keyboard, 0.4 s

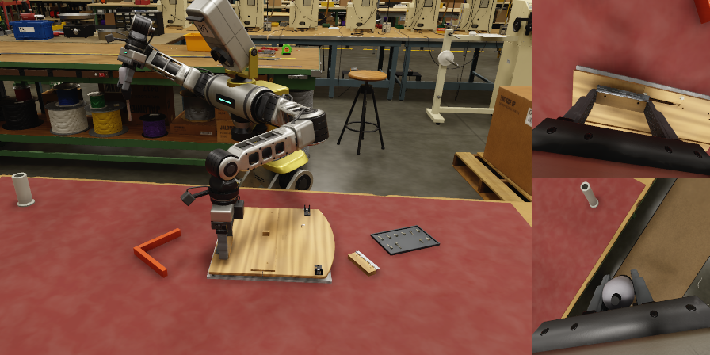R -486 336 1468, -34 90 -26, -62 0 78, 33. L -95 588 885, 0 100 -1, 5 1 100, 79. Base. Camera 628, 0 42 91, 100 0 0

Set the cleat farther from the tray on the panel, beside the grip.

R> x9 L> f6 x10
